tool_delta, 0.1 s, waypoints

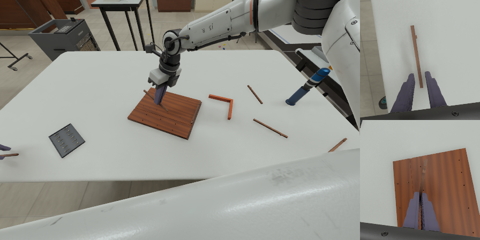R -101 402 388, -34 94 -1, 57 22 79, 6. L -706 462 164, 1 100 0, -10 1 100, 26. Base. Head -12 55. Camera 492, 0 82 57, 100 0 0

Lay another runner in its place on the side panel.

R494511502495495525495 L500500501499499502500 B500500500 E500500
